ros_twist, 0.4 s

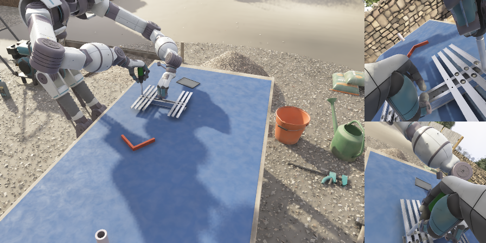R 513 -15 149, 12 16 -98, 56 81 20, 19, tips 21 38 153, 33 76 154, 9 79 154. L 667 -33 43, 0 -14 -99, 0 99 -14, 0, tips 24 -44 133, 27 -72 135, 9 -54 92. Base. Camera 1231 -1426 968, -24 77 -59, 95 31 2

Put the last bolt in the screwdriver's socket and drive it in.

right_twist: {linear: {x: 0.000, y: 0.000, z: 0.000}, angular: {x: 0.00, y: 0.00, z: 0.00}}
right_gripper: {position: 0.004}
right_thumb: {thumb_x: 0.004, thumb_y: 0.002, thumb_z: 0.001}
right_index: {index_x: 0.000, index_y: 0.002, index_z: 0.002}
right_middle: {middle_x: 0.000, middle_y: 0.000, middle_z: 0.000}
left_twist: {linear: {x: 0.000, y: 0.000, z: 0.000}, angular: {x: 0.00, y: 0.00, z: 0.00}}
left_gripper: {position: 0.000}
left_thumb: {thumb_x: 0.000, thumb_y: 0.000, thumb_z: 0.000}
left_index: {index_x: 0.000, index_y: 0.000, index_z: 0.000}
left_middle: {middle_x: 0.000, middle_y: 0.000, middle_z: 0.000}
cmd_vel: {linear: {x: 0.000, y: 0.000}, angular: {z: 0.000}}
